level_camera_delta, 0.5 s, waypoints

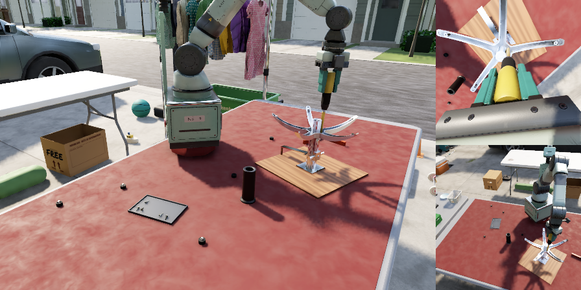R 376 241 1055, -1 100 0, 98 2 19, 34. Camera 548, 0 40 92, 100 -1 0

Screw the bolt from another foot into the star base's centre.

R500500500500500500466
